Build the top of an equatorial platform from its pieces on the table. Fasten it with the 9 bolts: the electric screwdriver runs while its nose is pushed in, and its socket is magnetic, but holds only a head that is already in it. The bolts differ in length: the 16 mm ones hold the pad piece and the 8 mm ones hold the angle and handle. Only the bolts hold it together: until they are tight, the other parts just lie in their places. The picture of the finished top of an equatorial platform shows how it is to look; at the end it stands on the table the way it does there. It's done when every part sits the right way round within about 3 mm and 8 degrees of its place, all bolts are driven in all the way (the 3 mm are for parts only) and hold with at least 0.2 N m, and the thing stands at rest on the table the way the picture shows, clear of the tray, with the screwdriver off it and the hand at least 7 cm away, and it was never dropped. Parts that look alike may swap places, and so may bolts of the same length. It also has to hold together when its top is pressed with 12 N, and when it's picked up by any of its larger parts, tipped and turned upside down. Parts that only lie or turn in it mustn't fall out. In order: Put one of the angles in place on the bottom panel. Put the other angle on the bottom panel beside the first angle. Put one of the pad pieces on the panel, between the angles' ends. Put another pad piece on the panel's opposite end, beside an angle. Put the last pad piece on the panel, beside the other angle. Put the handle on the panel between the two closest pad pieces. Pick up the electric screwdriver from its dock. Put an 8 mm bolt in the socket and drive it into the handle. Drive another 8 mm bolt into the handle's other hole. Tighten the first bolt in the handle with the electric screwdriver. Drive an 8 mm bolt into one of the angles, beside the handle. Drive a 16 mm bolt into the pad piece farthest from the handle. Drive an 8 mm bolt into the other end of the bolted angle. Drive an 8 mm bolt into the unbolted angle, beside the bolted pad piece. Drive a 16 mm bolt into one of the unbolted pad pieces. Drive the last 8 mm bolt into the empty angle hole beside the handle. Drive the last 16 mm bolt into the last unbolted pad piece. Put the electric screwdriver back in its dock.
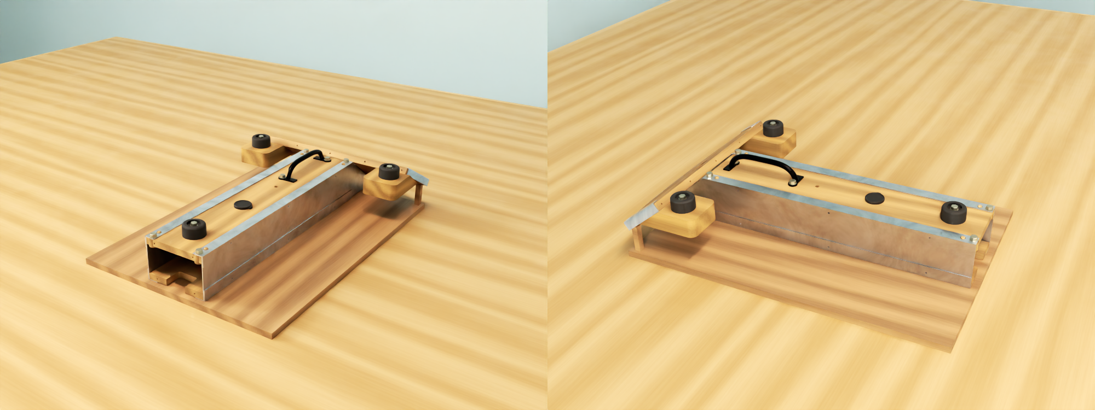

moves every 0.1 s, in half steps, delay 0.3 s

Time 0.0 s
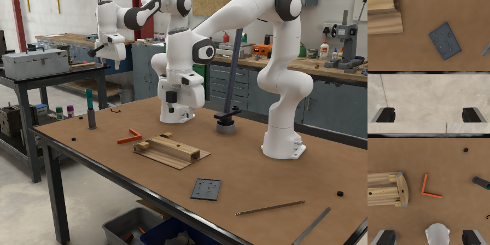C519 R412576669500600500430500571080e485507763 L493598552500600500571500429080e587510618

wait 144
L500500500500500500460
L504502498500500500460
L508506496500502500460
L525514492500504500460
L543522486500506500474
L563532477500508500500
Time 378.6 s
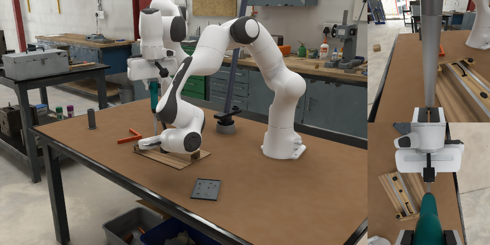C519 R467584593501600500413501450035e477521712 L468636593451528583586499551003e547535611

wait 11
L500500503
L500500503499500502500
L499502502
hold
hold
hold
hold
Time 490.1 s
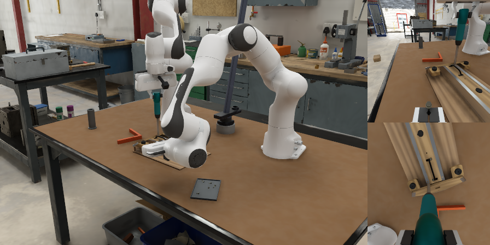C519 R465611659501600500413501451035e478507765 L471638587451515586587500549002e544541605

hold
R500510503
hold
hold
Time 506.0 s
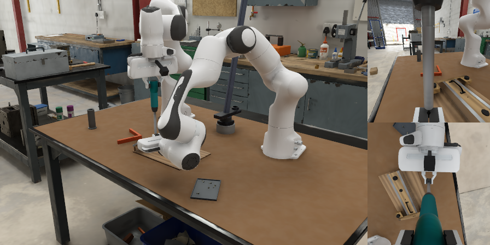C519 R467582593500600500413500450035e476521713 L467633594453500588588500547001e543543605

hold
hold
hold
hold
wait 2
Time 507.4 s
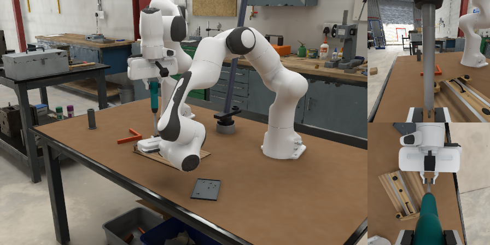C519 R467583593500600500413500450035e476521713 L467635594453500588588500547009e542544604

L523508454
L526508446
L523504457e500516482
L512502476
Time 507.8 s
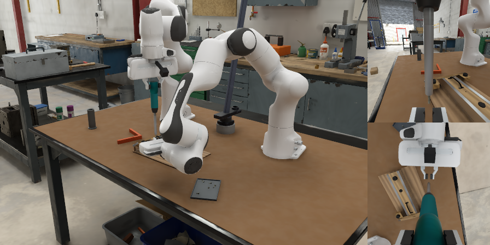C519 R467583593500600500413500450035e476521713 L470636588453500588588500547009e543545601

hold
hold
hold
L500500500
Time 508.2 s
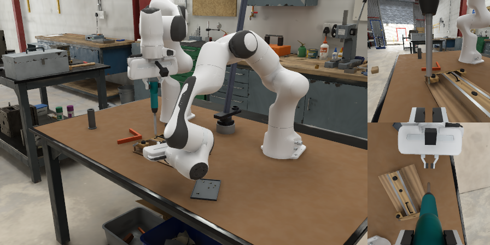C519 R467583593500600500413500450035e476521713 L473636582453500588588500547009e543547599

hold
hold
hold
hold
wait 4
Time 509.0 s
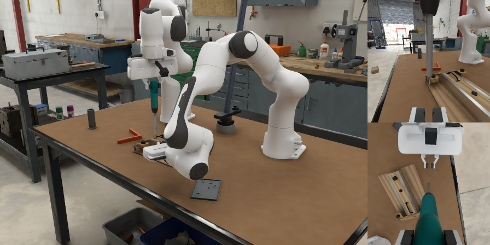C519 R467583593500600500413500450035e476521713 L473636582453500588588500547009e543547598

hold
hold
hold
hold
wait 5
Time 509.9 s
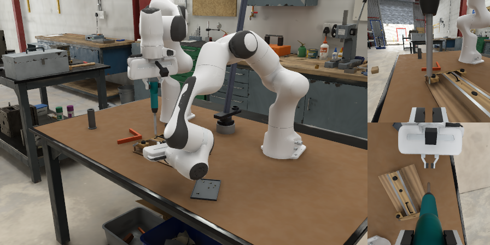C519 R467583593500600500413500450035e476521713 L473636582453500588588500547009e543547598

hold
hold
hold
hold
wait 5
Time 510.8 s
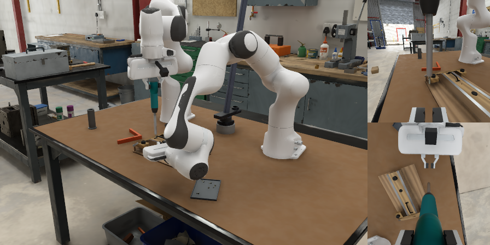C519 R467583593500600500413500450035e476521713 L473636582453500588588500547009e543547598

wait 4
L501500498499500502500
L504500498495500503500
L511502496484502507500
L518504494470502514500
L525504489455504523500
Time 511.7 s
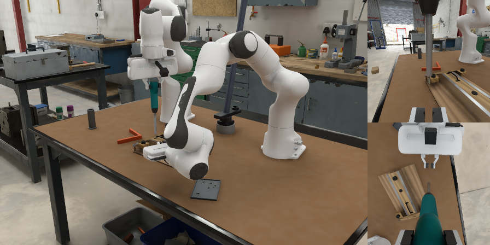C519 R467583593500600500413500450035e476521713 L474636581453501588588502547009e543547599

L534506484443506531500
L538506482435508534500e522448542
L544508482432512532500
L542506483432518529500
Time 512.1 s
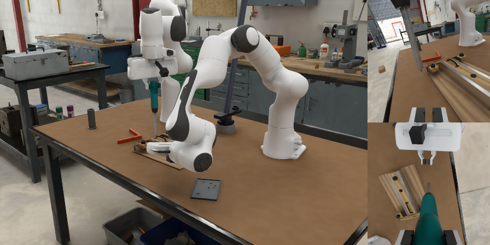C519 R467583593500600500413500450035e476521713 L479638579453520586587530540009e546540603

L541508479431522526500
L538510479431528523500
L539508481434532520500
L542508480435536519500e535464539
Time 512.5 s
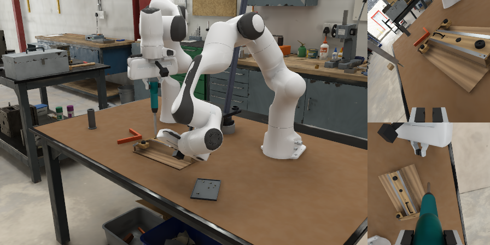C519 R467583593500600500413500450035e476521713 L487639575454545576579560512009e550532609

L545506477436542514500
L545506477437548507500
L545506477439552504500
L546508479442556501500
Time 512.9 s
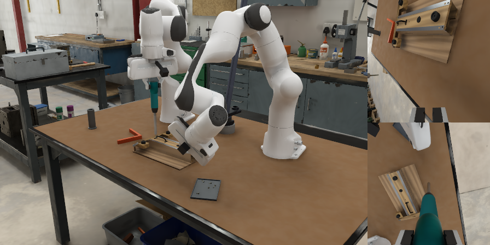C519 R467583593500600500413500450035e476521713 L496641571461571558565566463009e558523617

L548508477446558496500
L548508477450562492500
L548508477453564487500e515490520
L543510476459560484500
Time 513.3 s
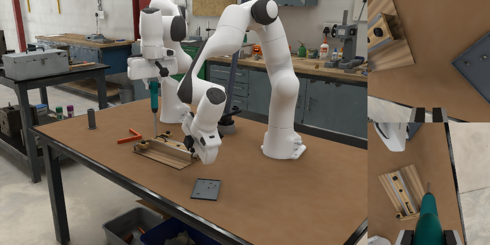C519 R467583593500600500413500450035e476521713 L505642565476591535538542418009e566517622

L535518480466550485500
L527530486473536488500
L519544493482522493500
L511554496490512497500
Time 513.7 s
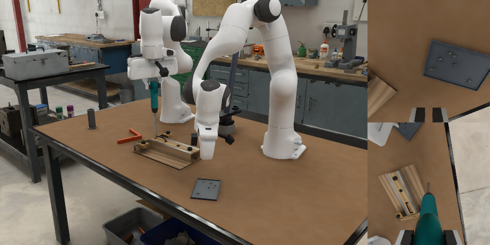C519 R467583593500600500413500450035e476521713 L515644560495599511499511401009e570515625

L505560497
L501558498
L498554499
L497544500
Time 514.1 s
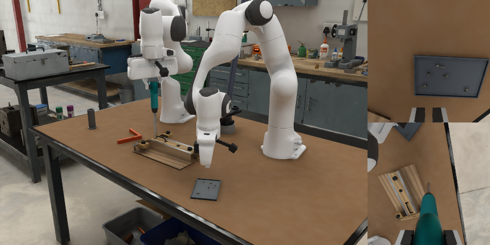C519 R467583593500600500413500450035e476521713 L518655559500600500483500401009e560520626

L499532502
L499520502
hold
L500502500
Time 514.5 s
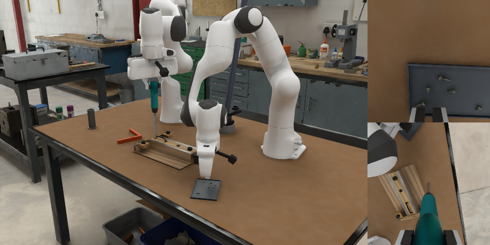C519 R467583593500600500413500450035e476521713 L518664559500600500484500401009e554525624

hold
hold
hold
hold
hold
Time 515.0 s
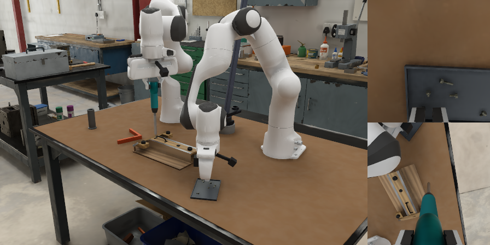C519 R467583593500600500413500450035e476521713 L518665559500600500484500401009e552527623

hold
hold
hold
hold
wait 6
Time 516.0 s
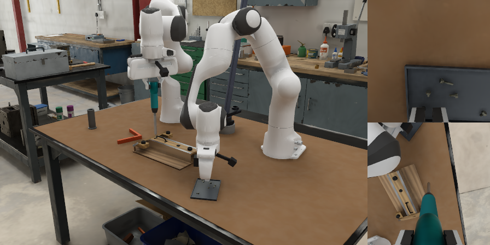C519 R467583593500600500413500450035e476521713 L518665559500600500484500401009e552527623

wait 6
L500504500
L502508501e492508504
L502516501
L500520503500498500500
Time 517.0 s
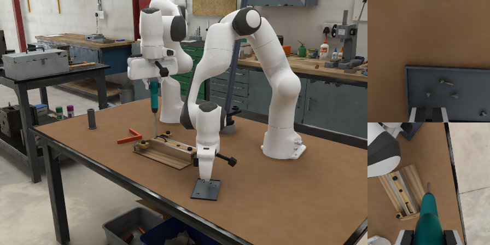C519 R467583593500600500413500450035e476521713 L518665559500600500484500401009e552527623

L502520501
L500514500
hold
L498504499
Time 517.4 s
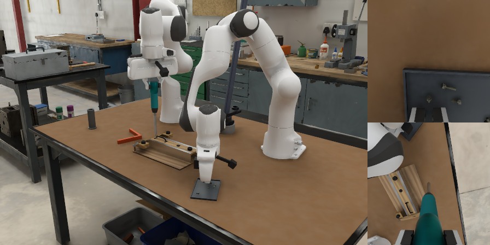C519 R467583593500600500413500450035e476521713 L518668559500600500484500401009e550529623

hold
L500500500
hold
hold
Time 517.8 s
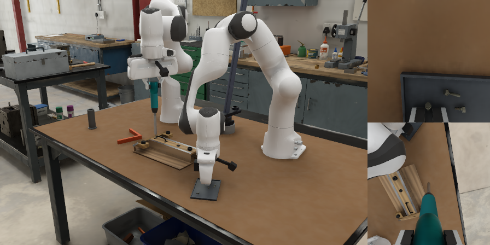C519 R467583593500600500413500450035e476521713 L518670559500600500485500401009e548530622

hold
hold
hold
hold
hold
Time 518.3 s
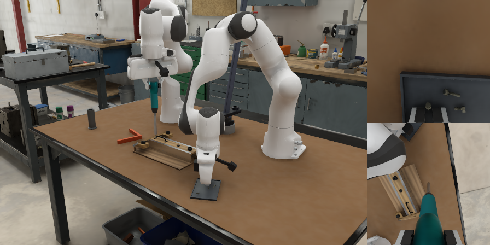C519 R467583593500600500413500450035e476521713 L518670559500600500485500401009e548530622

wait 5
L499500502
L497500500
L497500500
hold
hold
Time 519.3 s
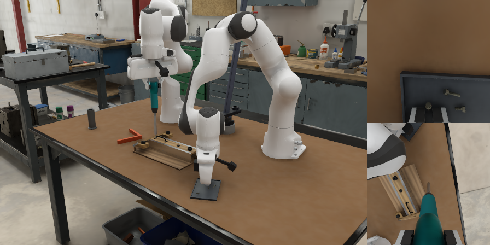C519 R467583593500600500413500450035e476521713 L517670559500600500485500401009e548530622

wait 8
L500500500500500500491
hold
hold
hold
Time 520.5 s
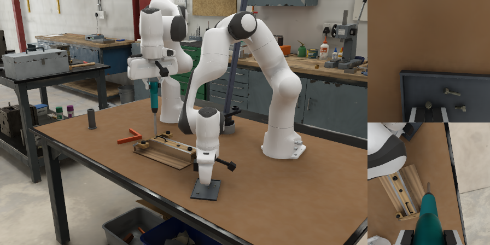C519 R467583593500600500413500450035e476521713 L517670559500600500485500401009e548530622

hold
hold
hold
hold
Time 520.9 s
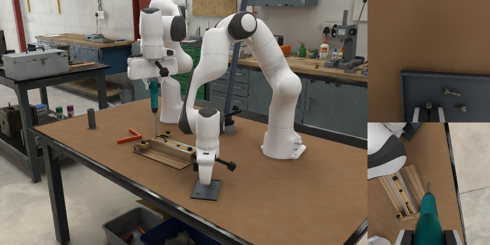C519 R467583593500600500413500450035e476521713 L517670559500600500485500401002e548530622

hold
hold
hold
hold
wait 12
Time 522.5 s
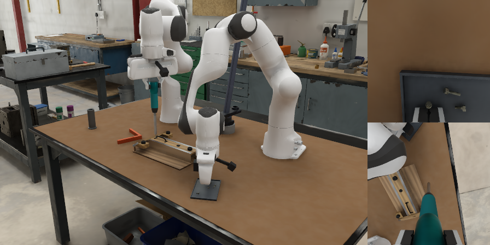C519 R467583593500600500413500450035e476521713 L517670559500600500485500401002e548530622

hold
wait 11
L500496500
L500486500
L500476500
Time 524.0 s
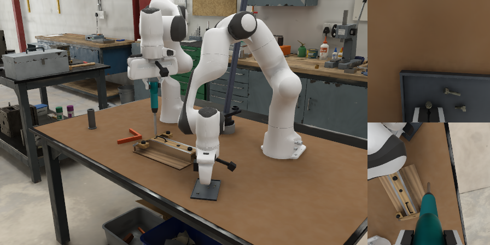C519 R467583593500600500413500450035e476521713 L517670559500600500485500401002e548530622

L499460502
L496444502
L496430499
L496422499e559456520
